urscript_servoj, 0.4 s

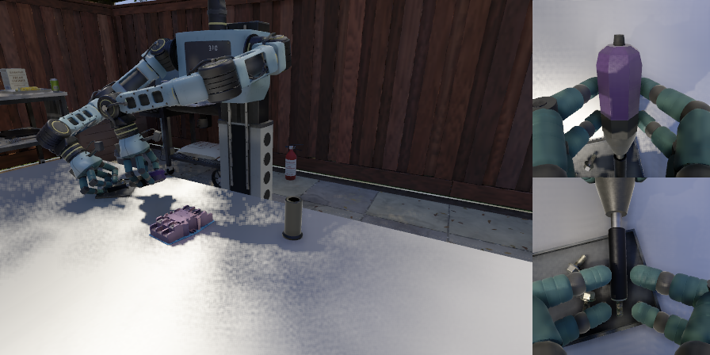R joints 44 30 -54 69 93 -82 -2, 468 -99 13, -28 60 -75, 91 42 0, 13, tips 19 -15 109, 19 15 109, -19 17 109, -19 -16 109. L joints 77 3 -98 75 82 -94 -80, 417 3 51, -13 26 -96, 90 43 0, 27, tips 19 20 130, 19 -23 131, -19 -23 131, -19 20 130. Torso joints 671. Base. Camera 998 734 375, -82 -47 -34, -50 87 1
servoj([0.7666, 0.5323, -0.9486, 1.2079, 1.6311, -1.4374, -0.0346]) # right
rq_move(224) # right
set_thumb([0.019, -0.015, 0.109]) # right
set_index([0.019, 0.015, 0.109]) # right
set_middle([-0.019, 0.017, 0.109]) # right
set_ring([-0.019, -0.016, 0.109]) # right
servoj([1.3369, 0.0560, -1.7180, 1.3175, 1.4331, -1.6490, -1.3978]) # left
rq_move(193) # left
set_thumb([0.019, 0.020, 0.130]) # left
set_index([0.019, -0.023, 0.131]) # left
set_middle([-0.019, -0.023, 0.131]) # left
set_ring([-0.019, 0.020, 0.130]) # left
set_torso([0.671])
set_base([0.000, 0.000, 0.0000])

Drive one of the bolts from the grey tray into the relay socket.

servoj([0.7693, 0.6689, -0.9939, 1.5267, 1.4559, -1.3887, 0.2929]) # right
rq_move(237) # right
set_thumb([0.019, -0.012, 0.109]) # right
set_index([0.019, 0.012, 0.109]) # right
set_middle([-0.019, 0.012, 0.109]) # right
set_ring([-0.019, -0.013, 0.110]) # right
servoj([1.3574, 0.1211, -1.6825, 1.4354, 1.4923, -1.7234, -1.2211]) # left
rq_move(227) # left
set_thumb([0.019, -0.003, 0.121]) # left
set_index([0.019, 0.014, 0.113]) # left
set_middle([-0.019, 0.017, 0.106]) # left
set_ring([-0.019, -0.019, 0.105]) # left
set_base([0.000, 0.000, 0.0001])
